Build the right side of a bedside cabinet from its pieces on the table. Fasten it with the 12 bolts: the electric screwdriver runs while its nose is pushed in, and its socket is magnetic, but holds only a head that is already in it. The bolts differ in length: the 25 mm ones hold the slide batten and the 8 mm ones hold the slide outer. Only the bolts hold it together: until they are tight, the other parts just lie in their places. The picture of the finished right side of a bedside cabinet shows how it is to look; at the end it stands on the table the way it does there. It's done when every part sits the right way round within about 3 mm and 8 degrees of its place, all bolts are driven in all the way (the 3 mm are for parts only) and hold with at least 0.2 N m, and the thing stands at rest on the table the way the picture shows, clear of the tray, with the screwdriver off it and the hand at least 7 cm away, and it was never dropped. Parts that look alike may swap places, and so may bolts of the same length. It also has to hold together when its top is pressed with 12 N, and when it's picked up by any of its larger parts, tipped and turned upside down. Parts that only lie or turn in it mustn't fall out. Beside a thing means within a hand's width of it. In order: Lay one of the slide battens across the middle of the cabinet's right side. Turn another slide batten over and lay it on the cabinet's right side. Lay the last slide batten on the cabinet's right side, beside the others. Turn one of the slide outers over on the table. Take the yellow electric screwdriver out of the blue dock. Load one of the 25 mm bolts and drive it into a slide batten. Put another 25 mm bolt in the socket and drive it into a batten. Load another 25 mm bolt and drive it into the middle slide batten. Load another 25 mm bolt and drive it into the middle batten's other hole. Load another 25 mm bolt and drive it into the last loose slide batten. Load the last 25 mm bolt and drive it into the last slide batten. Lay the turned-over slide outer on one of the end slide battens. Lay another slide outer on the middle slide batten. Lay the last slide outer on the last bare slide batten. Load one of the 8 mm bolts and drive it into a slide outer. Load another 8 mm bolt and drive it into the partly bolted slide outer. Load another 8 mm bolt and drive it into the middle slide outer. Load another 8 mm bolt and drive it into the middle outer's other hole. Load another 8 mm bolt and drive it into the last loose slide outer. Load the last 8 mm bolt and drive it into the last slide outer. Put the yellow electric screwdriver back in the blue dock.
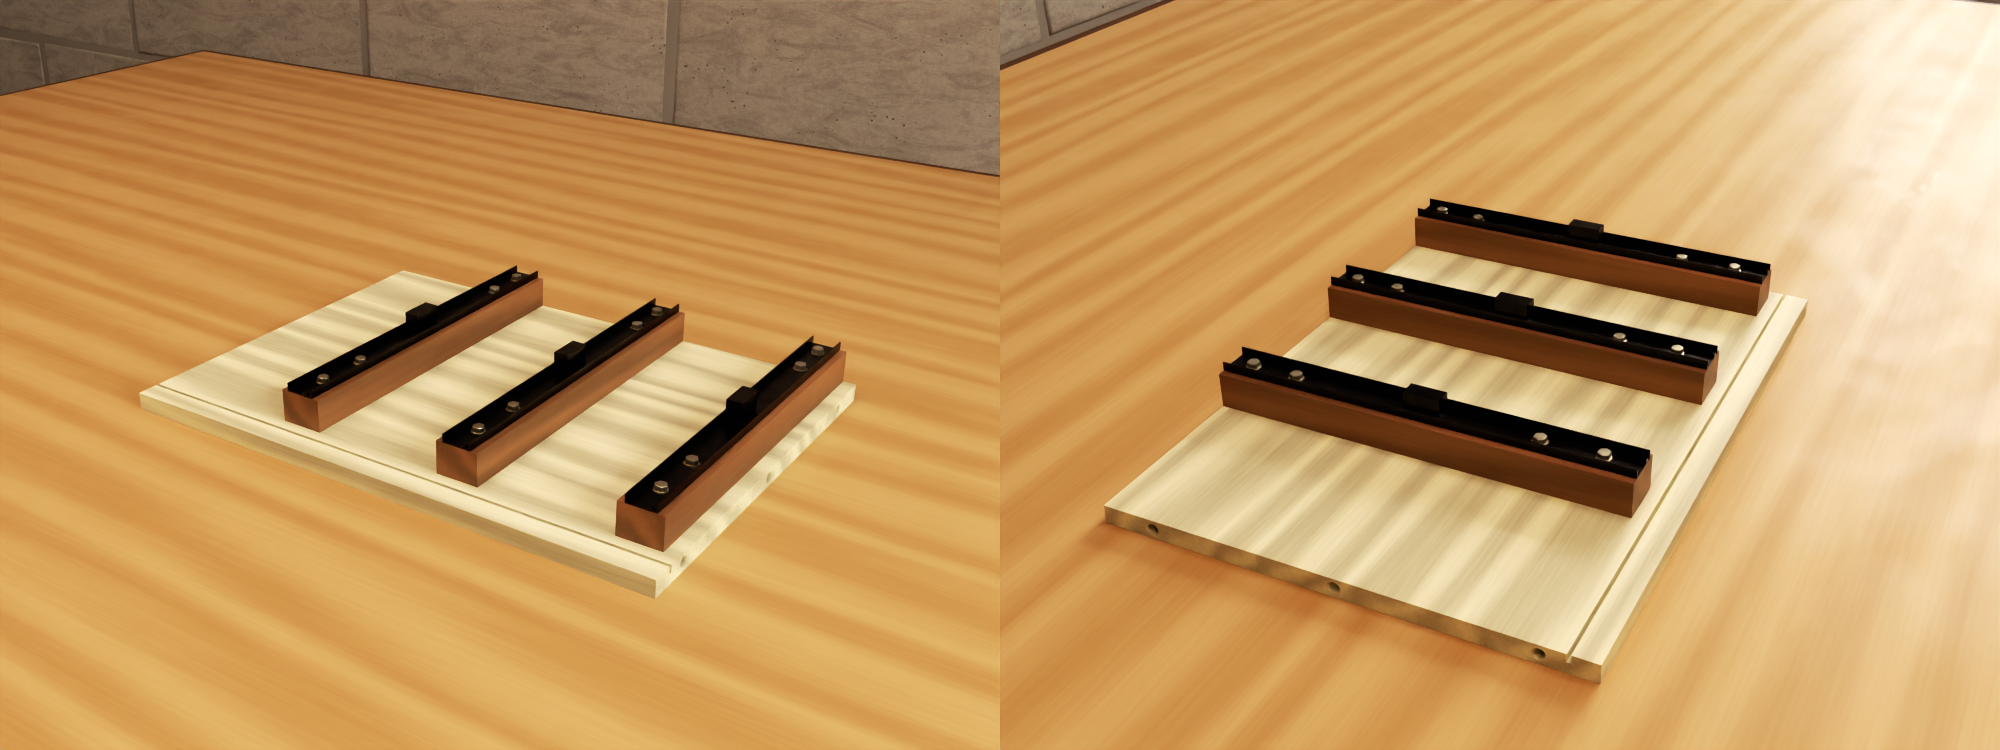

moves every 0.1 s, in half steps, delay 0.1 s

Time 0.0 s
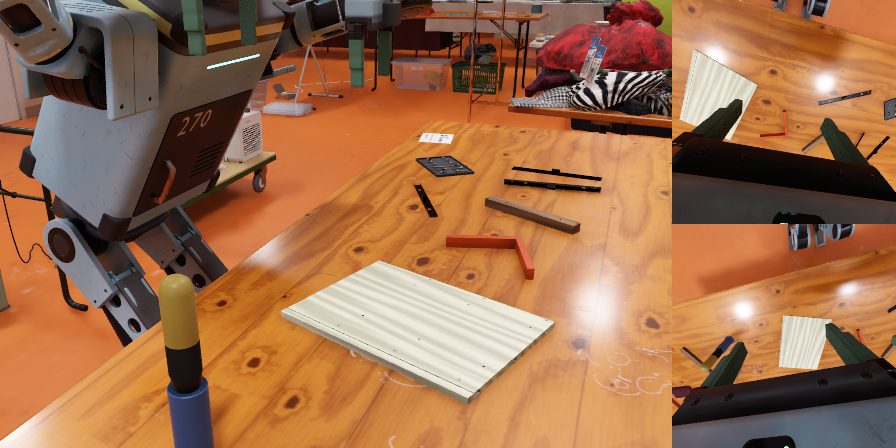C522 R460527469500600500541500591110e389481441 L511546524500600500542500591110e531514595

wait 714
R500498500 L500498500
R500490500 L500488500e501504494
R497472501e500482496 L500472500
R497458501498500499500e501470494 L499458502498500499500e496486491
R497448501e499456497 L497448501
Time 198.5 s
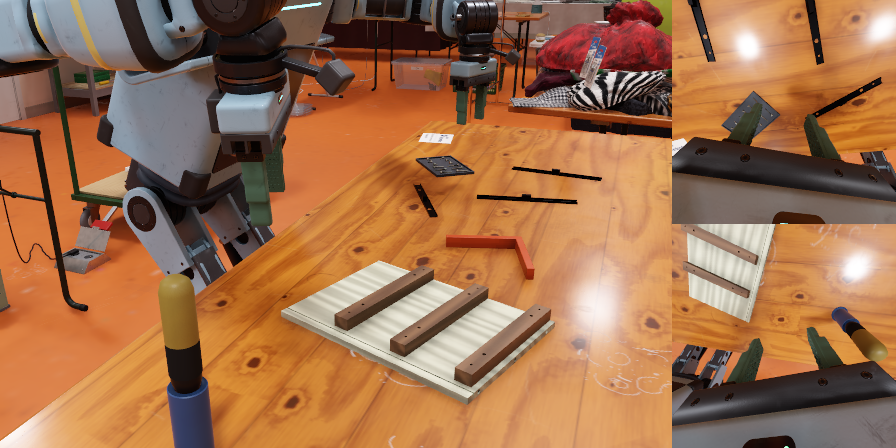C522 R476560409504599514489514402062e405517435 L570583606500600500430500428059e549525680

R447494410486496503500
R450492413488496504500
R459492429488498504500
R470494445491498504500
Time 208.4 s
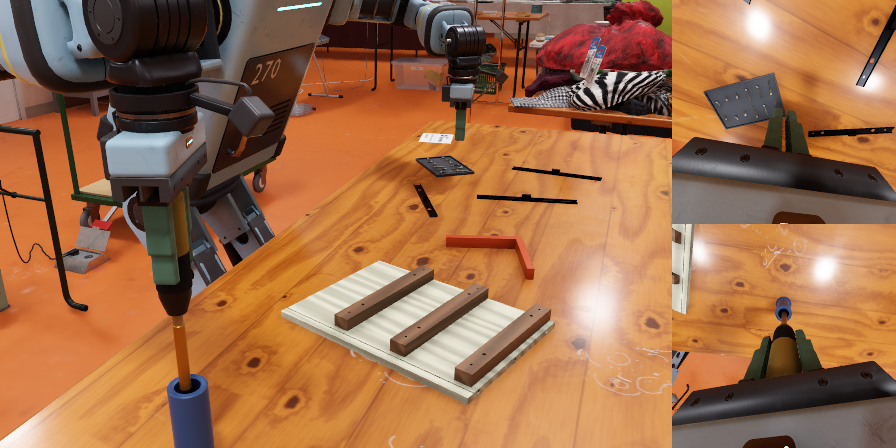C522 R459562381499600500493500400032e405517435 L567598620500600500481500402006e539527691

R548464552508492498500 L489552545500450500500
R562490568511490497500 L493554531500466500500
R568506576513488498500 L498550515500480500500
R572512578515488498500e525494494 L499538506
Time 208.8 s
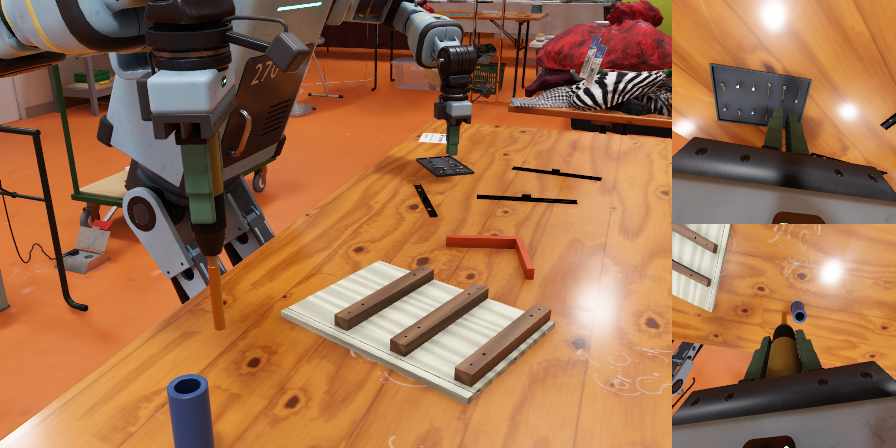C522 R468553391501600505498505400032e408516434 L565610630500600500517500401006e534527695

R571512576514488497500 L500522500
R570512577514490497500
R569512579514490497500 L497504501
R571508580514488497500e539494493
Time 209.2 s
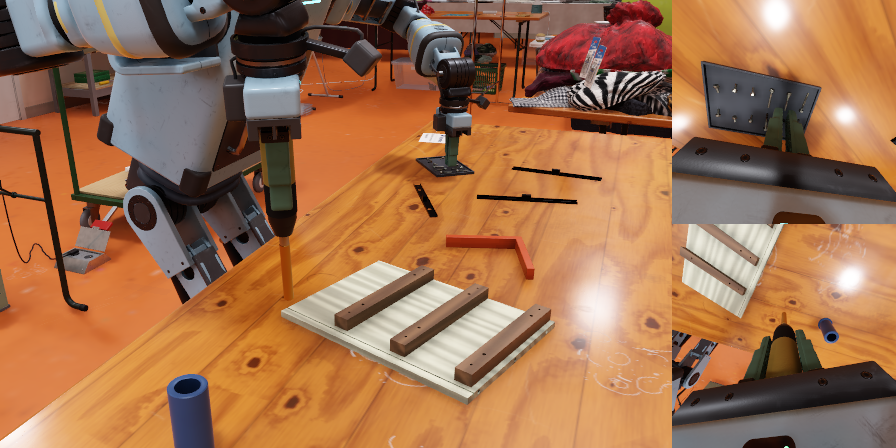C522 R484556408502599515507515401032e414515432 L565615630499600500521500402006e535529694

R572508578514488497500
R572506578514488497500
R571508580514488497500e550496495
R568506581513490494500
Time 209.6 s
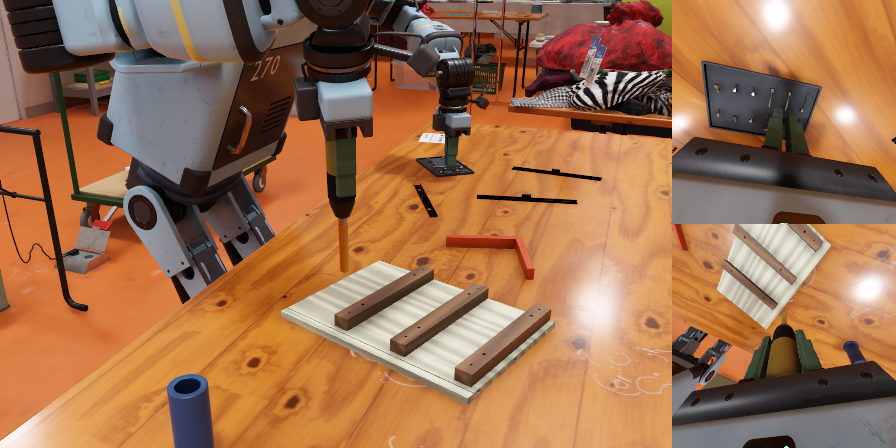C522 R499558425502597525516525404032e424515431 L565615631500600500521500402006e535528694

R568504581513490494500
R572502578515488495500
R576508579514488497500
R576510576513490494500
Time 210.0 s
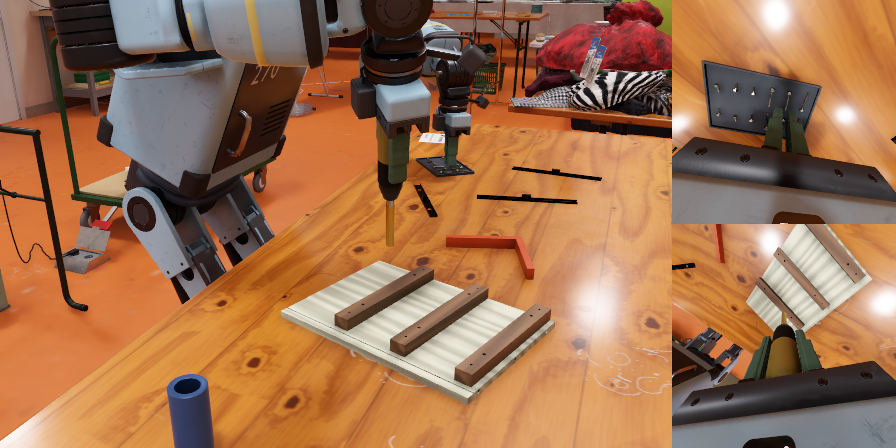C522 R514560442503594535525533409032e437515431 L565615631500600500521500402006e534529694

R573512577513490494500e565502512
R570510577514490492500 L500500500
R569510579512490491500
R570510577511492493500
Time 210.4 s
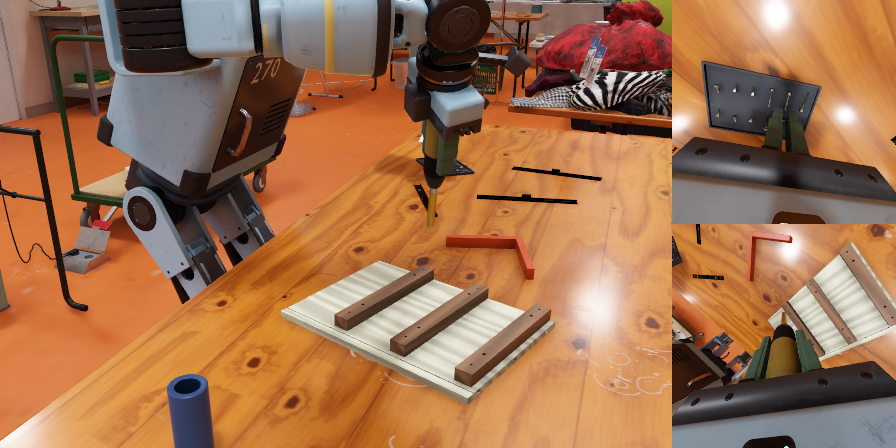C522 R533563462504589546535542416032e455517434 L565615630500600500521500402006e535529694

R571506576512492491500
R568506576514490492500
R566508577514490492500e567512531
R570508577512490491500
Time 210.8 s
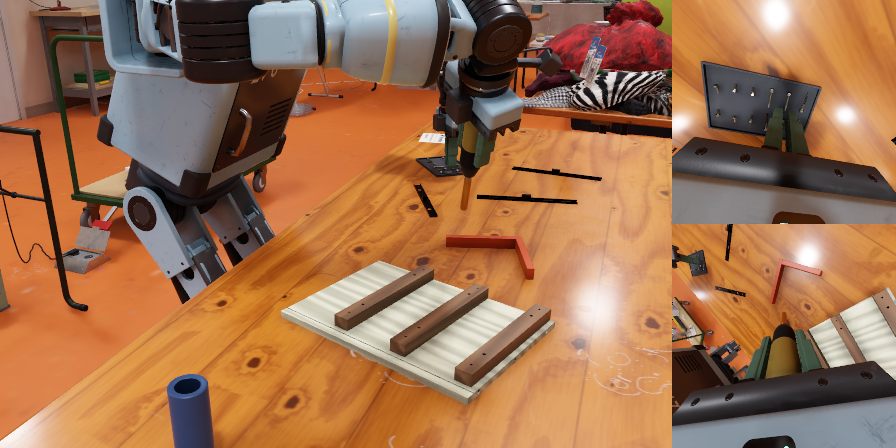C522 R546565476505585553542547422032e467520438 L565615630500600500521500402006e535529694

R571508576511492493500
R571508576512492491500
R571508576512490491500
R568508576514490492500
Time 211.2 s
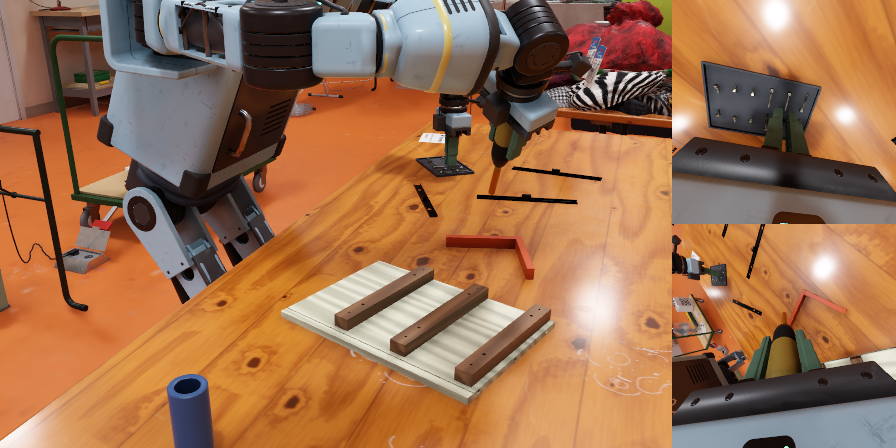C522 R563567495505578562551551431032e486525451 L565615630500600500521500402006e534529694

R563506571511492493500
R553506560509494494500
R540504545508496495500
R526502527505498496500
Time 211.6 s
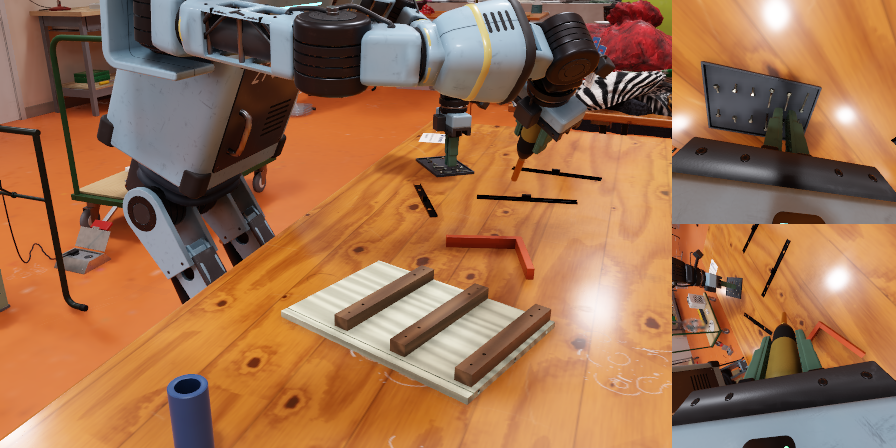C522 R575569509505573568557554438032e496527462 L565615630500600500521500402006e534529694

R513502513504498498500
R504500505
hold
hold
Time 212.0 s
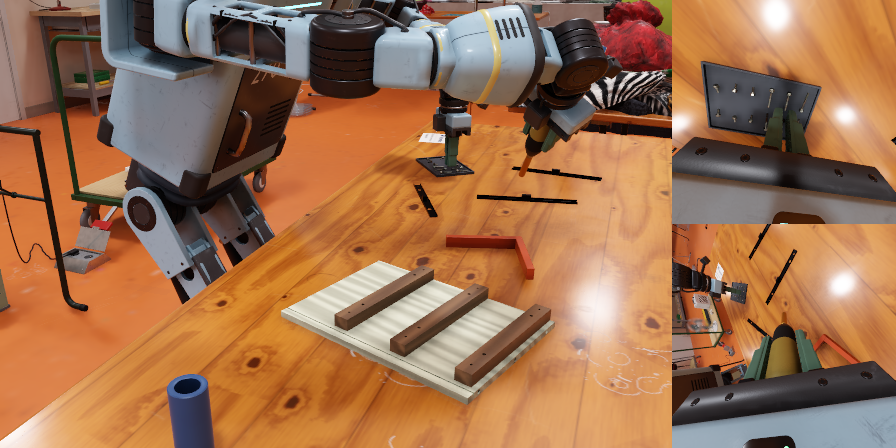C522 R579570513505571570559555441032e500528467 L565615630500600500521500402006e534529694

hold
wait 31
L502500501
L505500503500498500500
L510500503500496500500
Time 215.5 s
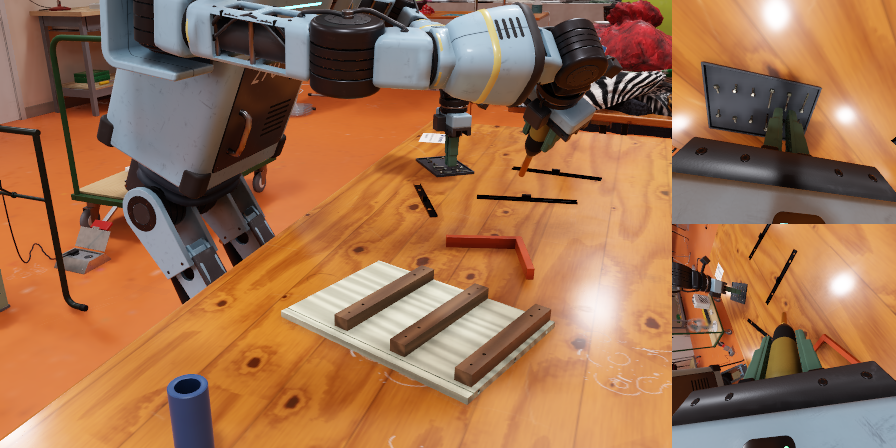C522 R579570513505571570559555441032e499528467 L565615631500600500521500402006e534529694

L511502502
L510502499500498500500
L509502501500496500500
L509502501
